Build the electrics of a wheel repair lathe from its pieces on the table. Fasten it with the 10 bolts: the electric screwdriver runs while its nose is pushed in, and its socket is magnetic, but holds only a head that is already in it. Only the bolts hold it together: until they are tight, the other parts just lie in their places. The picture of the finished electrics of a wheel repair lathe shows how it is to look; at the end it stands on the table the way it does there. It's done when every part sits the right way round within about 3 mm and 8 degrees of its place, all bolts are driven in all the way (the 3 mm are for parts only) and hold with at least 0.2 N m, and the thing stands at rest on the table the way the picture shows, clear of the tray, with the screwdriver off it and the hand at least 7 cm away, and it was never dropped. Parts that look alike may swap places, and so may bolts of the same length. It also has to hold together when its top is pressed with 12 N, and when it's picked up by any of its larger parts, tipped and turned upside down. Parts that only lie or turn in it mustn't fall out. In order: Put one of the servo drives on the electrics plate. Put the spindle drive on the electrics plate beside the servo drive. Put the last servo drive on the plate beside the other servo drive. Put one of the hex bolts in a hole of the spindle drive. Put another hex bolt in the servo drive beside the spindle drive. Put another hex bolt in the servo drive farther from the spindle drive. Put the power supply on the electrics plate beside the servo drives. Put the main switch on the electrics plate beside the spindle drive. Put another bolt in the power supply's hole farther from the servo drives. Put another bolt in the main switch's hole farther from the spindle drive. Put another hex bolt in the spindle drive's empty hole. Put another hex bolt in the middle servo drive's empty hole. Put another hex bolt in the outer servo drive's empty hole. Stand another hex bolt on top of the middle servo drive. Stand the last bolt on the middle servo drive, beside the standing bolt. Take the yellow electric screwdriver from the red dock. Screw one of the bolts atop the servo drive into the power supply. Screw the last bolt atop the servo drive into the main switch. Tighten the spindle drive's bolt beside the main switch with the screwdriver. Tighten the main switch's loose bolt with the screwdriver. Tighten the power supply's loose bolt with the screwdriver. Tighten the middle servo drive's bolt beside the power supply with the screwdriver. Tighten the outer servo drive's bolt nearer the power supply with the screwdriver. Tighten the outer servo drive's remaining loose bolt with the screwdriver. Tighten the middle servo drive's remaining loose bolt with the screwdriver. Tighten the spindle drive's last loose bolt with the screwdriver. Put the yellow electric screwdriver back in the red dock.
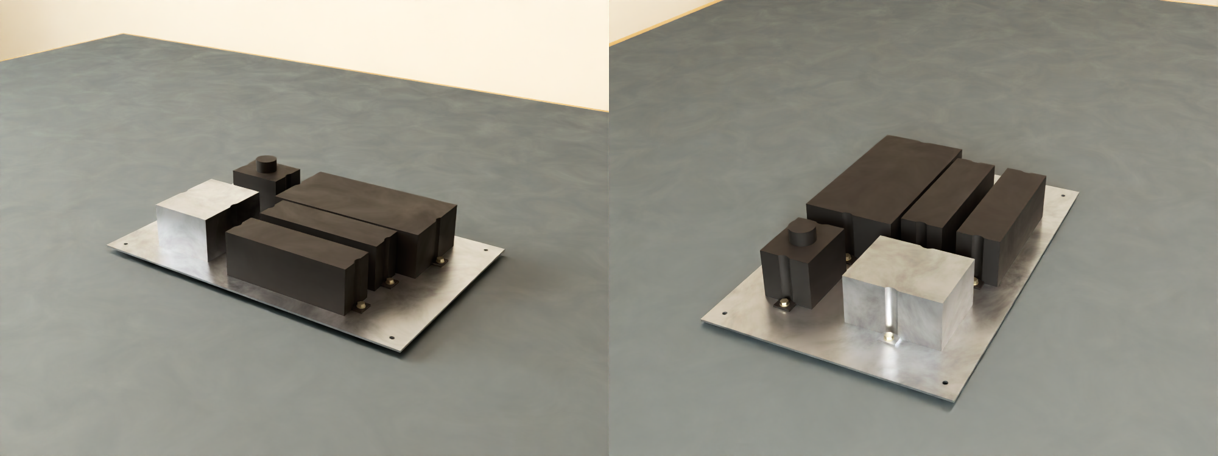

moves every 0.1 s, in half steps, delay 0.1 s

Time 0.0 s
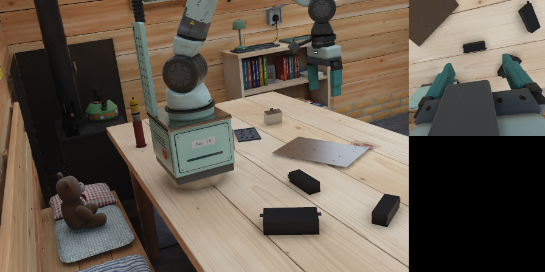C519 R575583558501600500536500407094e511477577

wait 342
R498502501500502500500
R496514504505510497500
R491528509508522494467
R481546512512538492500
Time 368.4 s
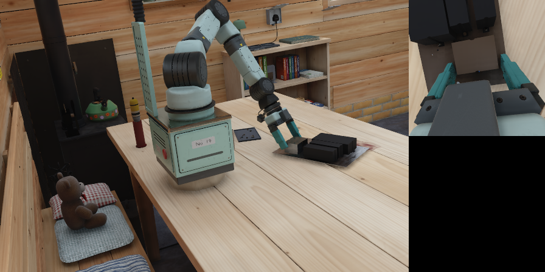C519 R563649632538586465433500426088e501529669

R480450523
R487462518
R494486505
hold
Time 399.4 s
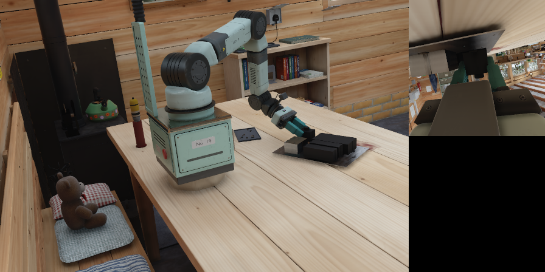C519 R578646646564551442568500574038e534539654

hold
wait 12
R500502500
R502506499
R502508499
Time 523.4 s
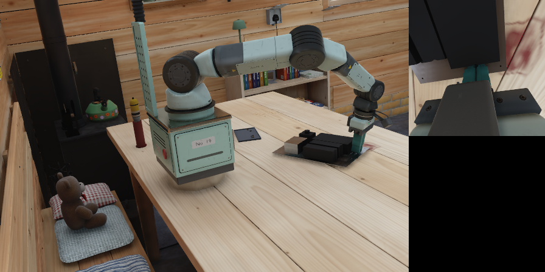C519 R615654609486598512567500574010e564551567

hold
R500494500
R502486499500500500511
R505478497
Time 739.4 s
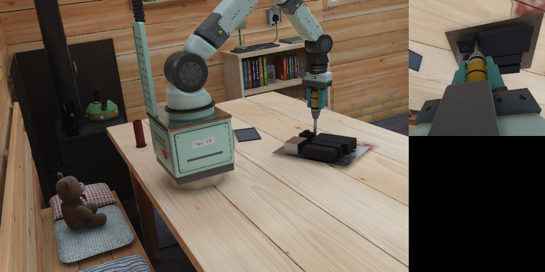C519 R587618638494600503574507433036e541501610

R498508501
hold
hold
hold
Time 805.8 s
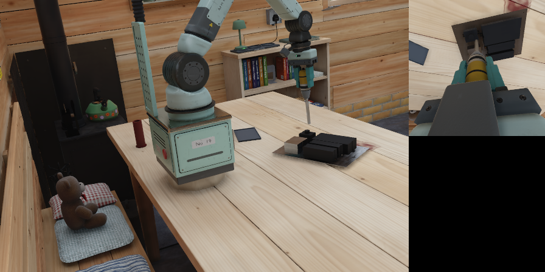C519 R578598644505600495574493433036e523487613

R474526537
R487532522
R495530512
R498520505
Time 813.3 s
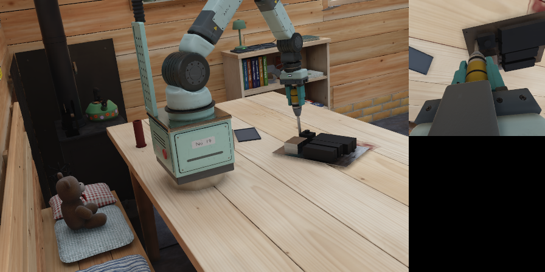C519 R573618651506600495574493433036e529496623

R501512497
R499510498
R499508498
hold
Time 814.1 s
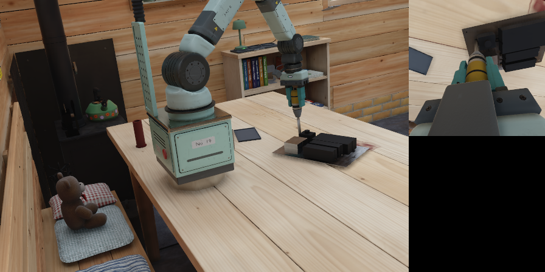C519 R573619651505600495574493433036e530496623

hold
hold
hold
hold
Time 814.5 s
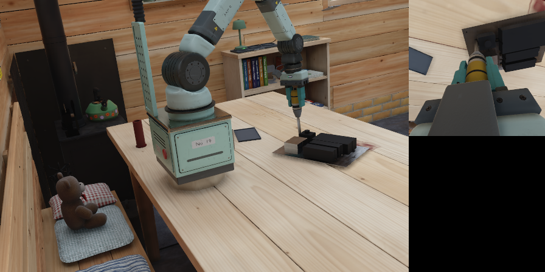C519 R573619651505600495574493433036e529496623

hold
hold
hold
hold
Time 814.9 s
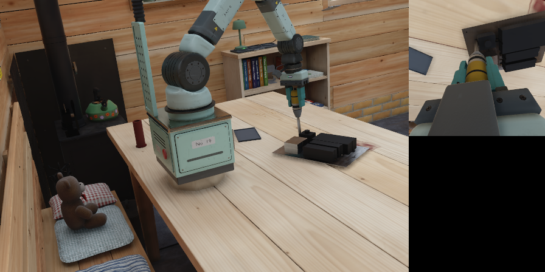C519 R573619651505600495574493433036e530496623

hold
R499506498
hold
hold
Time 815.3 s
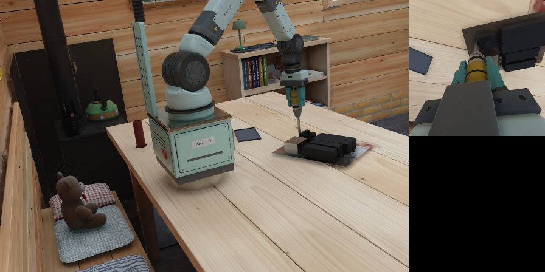C519 R573619651505600495574493433036e530496623

hold
R499506498
hold
hold
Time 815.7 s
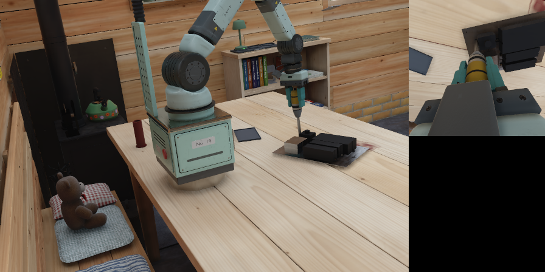C519 R572619651505600495574493433036e529496623

R499506498
hold
hold
hold
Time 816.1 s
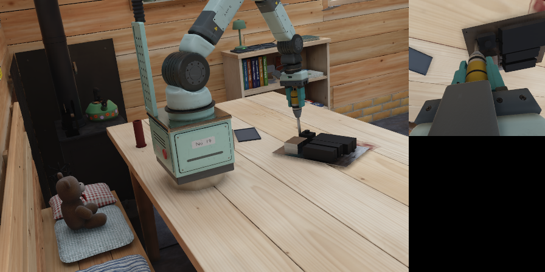C519 R572619651505600495574493433036e529496623

R499506498
hold
hold
R499506498
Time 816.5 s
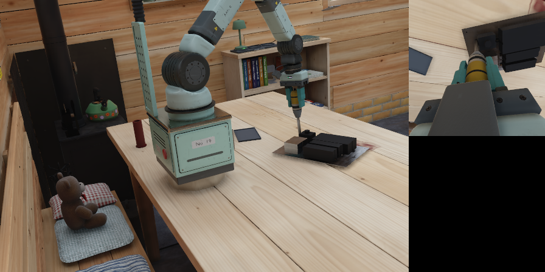C519 R572619651505600495574493433036e529496623

hold
hold
hold
hold
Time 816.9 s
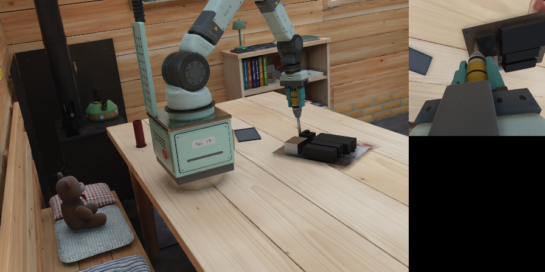C519 R572619651505600495574493433036e529496623

R499508498
hold
R499506498
hold
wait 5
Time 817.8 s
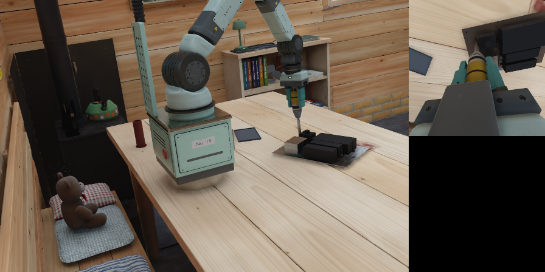C519 R572619651505600495574493433036e530497623

hold
hold
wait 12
R499504498
R499498498
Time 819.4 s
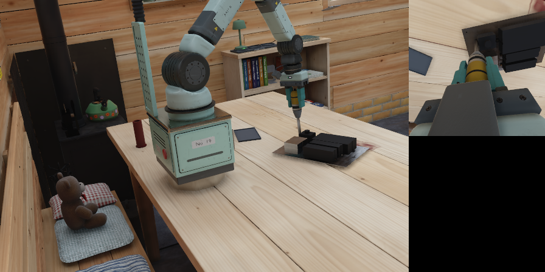C519 R572619651505600495574493433036e530497623

R496494497
R497492499
R497482499
R497466499
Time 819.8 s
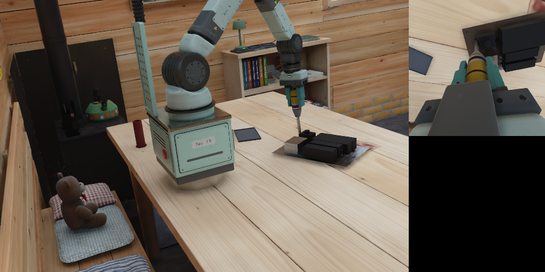C519 R572618651506600495574493433036e529496623

R499458503
R498454505
R496458500
R488472490
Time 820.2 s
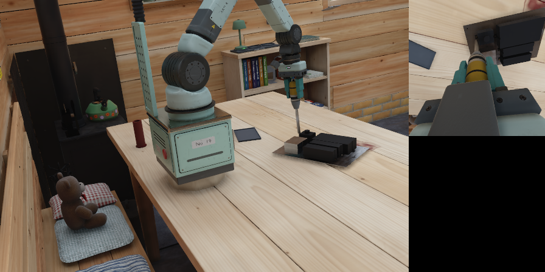C519 R571609651505600494574493433036e525492621

R475482477
R463488461
R457488454
R459490458
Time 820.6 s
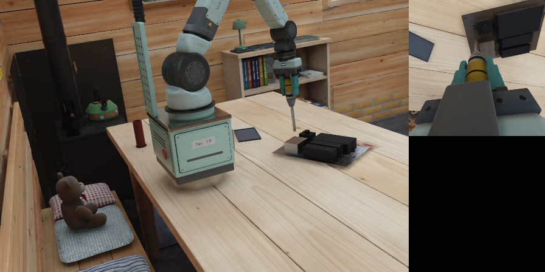C519 R565606645505600495574493433036e520487616

R464494464
R475502472
R485506483
R494504492
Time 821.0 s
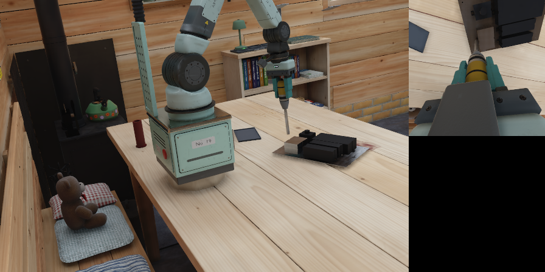C519 R558605638505600494574493433036e515482612

hold
hold
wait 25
R500500500
R500506500502500499500
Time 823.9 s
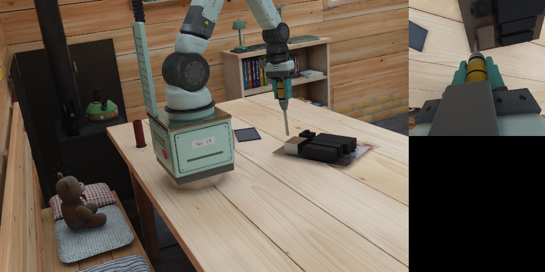C519 R558606637505600494574493433036e515482612

R500512500
R499522498
R501530497
R501532497
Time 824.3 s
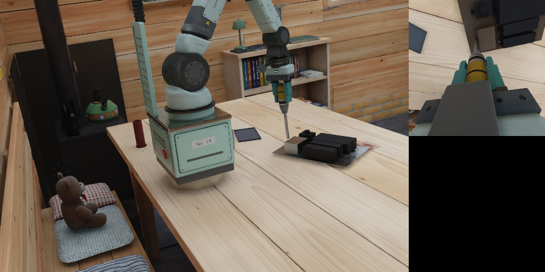C519 R558610637505600495574493433036e517484613

R502528499
R503518501
R500510500
hold
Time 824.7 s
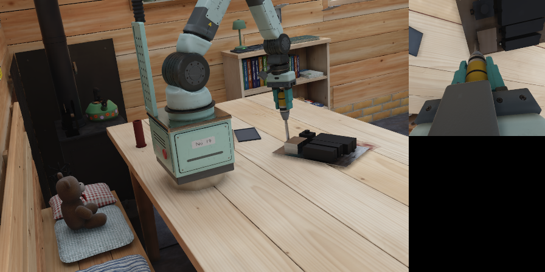C519 R558616637505600495574493433036e521487616

hold
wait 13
R501500502
R503504501
R502506499
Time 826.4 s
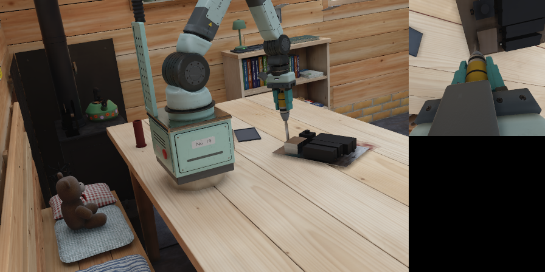C519 R558616637505600495574493433036e521487616

hold
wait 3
R499500498
hold
R496500497
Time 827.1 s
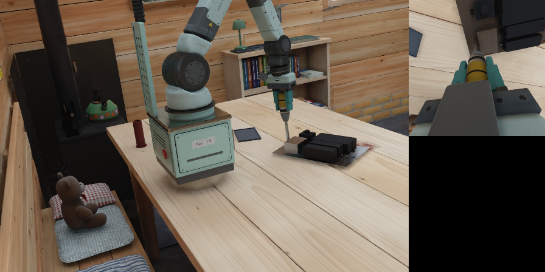C519 R558617637505600495574493433036e522488616

R496500497500500500500
R497500499
hold
hold
